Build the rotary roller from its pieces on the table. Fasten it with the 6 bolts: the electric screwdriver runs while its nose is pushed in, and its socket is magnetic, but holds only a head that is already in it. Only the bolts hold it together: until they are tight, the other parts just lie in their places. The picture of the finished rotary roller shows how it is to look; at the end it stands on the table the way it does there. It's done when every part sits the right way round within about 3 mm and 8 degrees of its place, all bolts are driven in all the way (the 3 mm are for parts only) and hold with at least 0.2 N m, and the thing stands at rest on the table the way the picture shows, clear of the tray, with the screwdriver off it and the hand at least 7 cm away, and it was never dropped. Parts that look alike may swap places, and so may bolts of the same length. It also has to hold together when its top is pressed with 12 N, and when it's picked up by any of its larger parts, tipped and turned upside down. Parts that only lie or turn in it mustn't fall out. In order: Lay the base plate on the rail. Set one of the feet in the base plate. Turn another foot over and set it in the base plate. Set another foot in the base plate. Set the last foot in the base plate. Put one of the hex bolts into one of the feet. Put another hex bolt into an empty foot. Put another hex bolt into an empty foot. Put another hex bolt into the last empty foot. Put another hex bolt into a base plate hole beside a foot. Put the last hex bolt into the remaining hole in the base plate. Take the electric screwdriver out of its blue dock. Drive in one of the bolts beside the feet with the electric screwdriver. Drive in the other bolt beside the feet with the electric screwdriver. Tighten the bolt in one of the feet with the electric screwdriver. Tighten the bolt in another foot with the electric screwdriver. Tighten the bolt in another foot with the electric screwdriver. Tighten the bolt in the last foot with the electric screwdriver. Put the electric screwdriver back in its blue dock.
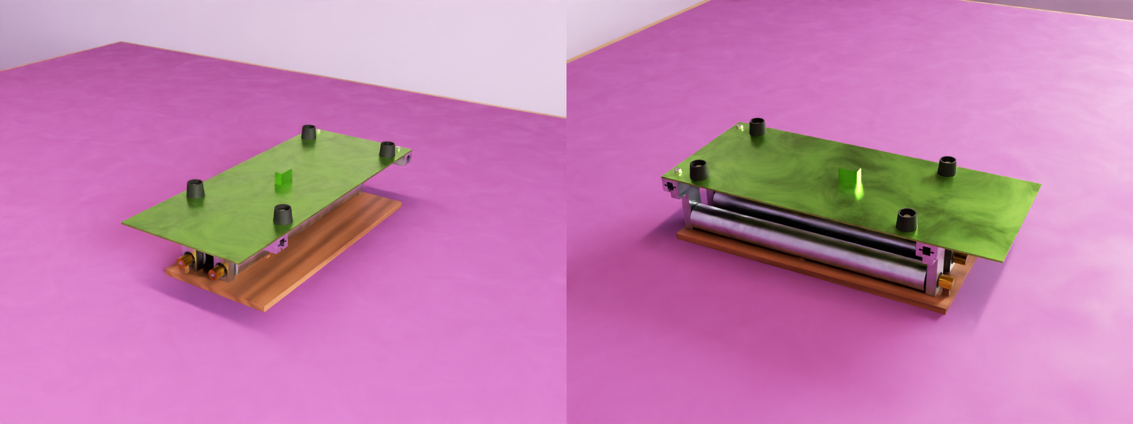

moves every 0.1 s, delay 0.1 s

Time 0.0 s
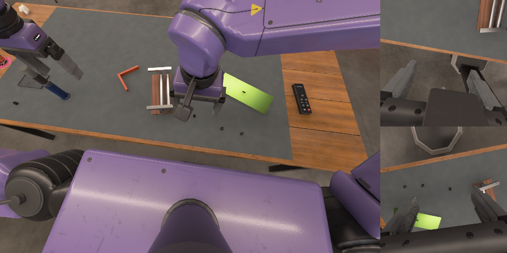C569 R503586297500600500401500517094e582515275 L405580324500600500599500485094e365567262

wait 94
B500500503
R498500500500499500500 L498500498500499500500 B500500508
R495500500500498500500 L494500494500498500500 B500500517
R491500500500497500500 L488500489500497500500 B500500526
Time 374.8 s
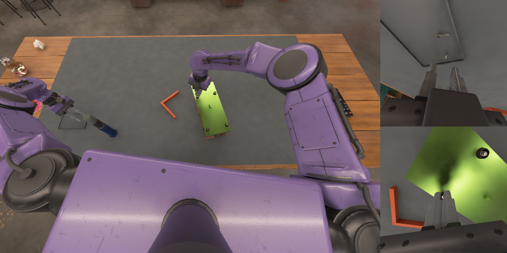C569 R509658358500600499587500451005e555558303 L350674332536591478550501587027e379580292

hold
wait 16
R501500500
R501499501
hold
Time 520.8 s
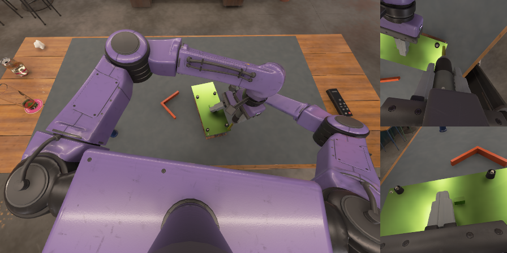C569 R526661335414547480478501597000e605595280 L546625309499600500537500407034e464561318

L499500500
L499500499
L500500498
L501500498
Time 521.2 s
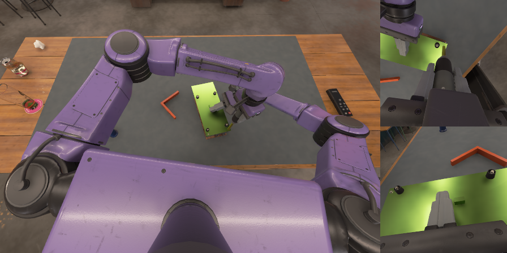C569 R526661335414547480478501597000e605595280 L546625309500600500537500407034e463561318

L502500499
L503500500
L502500501
L501500502
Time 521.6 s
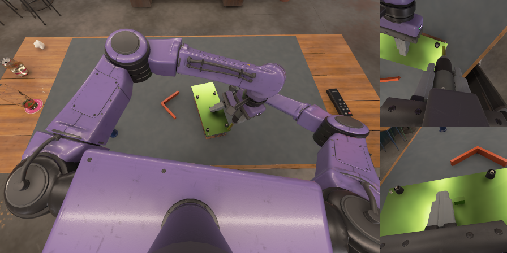C569 R526661335414547480478501597000e605595280 L546625309499600501537501407034e464561318

L500500502
L500500503
L499500502
L498500502
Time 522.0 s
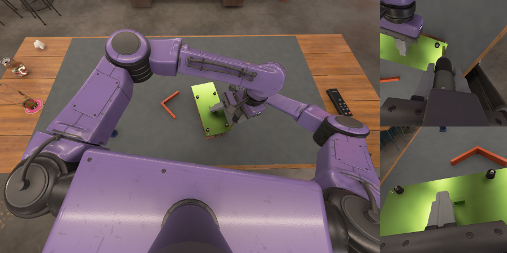C569 R526661335414547480478501597000e605595280 L546625309499600500537500407034e464561318

L498500501
L497500500
L498500499
L499500498
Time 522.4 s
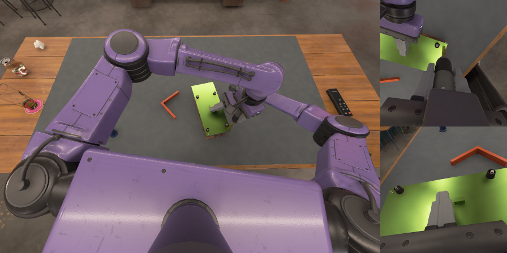C569 R526661335414547480478501597000e605595280 L546626309500600500537500407034e463561318

L500500498
L501500498
L502500498
L503500499
